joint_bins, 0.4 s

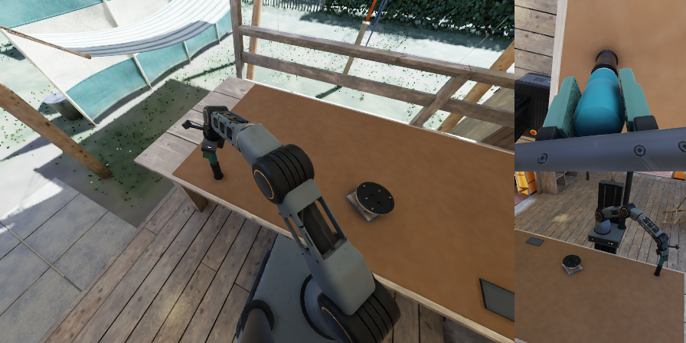R joints -59 54 56 18 60 121, 347 576 187, -13 32 -94, 94 35 -1, 38. Torso joints 480. Base. Head 25 56. Camera 5 198 735, 51 24 -83, 42 -91 0

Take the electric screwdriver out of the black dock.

128 120 98 123 164 141 75 128 128 128 128 128 128
